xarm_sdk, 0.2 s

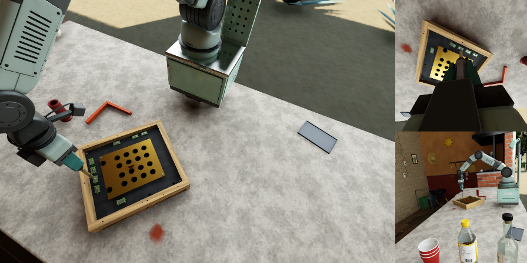R 570 -118 195, 0 0 -100, -3 -100 0, 29. Camera 604 231 644, -51 -19 -84, -44 89 6
arm.set_servo_cartesian([569.5, -118.3, 194.6, 179.8, -0.1, -1.5])
arm.set_gripper_position(264)

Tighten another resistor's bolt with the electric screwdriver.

arm.set_servo_cartesian([569.0, -118.2, 190.6, 180.0, -0.2, -1.4])
arm.set_gripper_position(0)
